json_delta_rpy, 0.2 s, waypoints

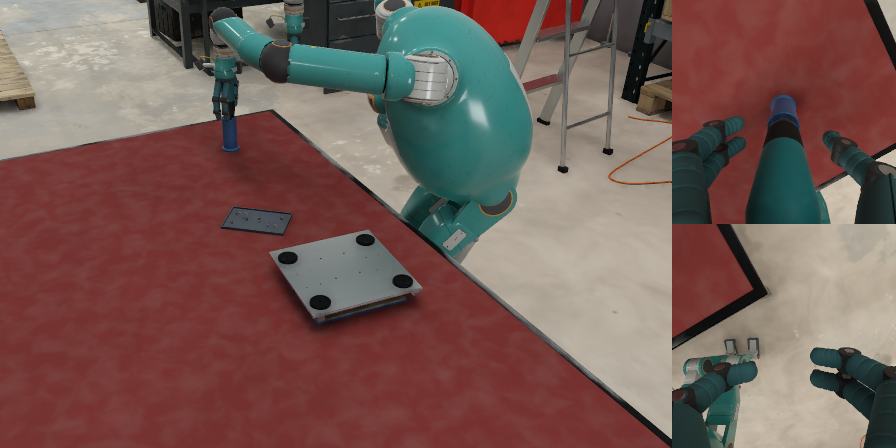R 371 -387 142, 0 0 -100, 0 -100 0, 47, tips 0 -33 130, 12 31 130, -12 31 131. L 554 -67 121, 0 0 -100, -27 -96 0, 79, tips 0 49 146, 12 -48 147, -12 -47 147. Base. Camera 404 1854 913, -7 -85 -52, -100 6 2

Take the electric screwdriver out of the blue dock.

{"right": {"thumb": {"thumb_x": 0.0, "thumb_y": 0.7, "thumb_z": 0.2}, "index": {"index_x": 0.0, "index_y": 0.0, "index_z": 0.2}, "middle": {"middle_x": 0.0, "middle_y": -0.1, "middle_z": 0.1}}, "left": {"position": {"x": -0.2, "y": -0.5, "z": -6.0}, "thumb": {"thumb_x": 0.0, "thumb_y": 0.3, "thumb_z": 0.0}, "index": {"index_x": 0.0, "index_y": -0.4, "index_z": 0.0}, "middle": {"middle_x": 0.0, "middle_y": -0.4, "middle_z": 0.0}}, "base": {"forward": 0.0, "left": 0.2, "turn_left": 0.0}}
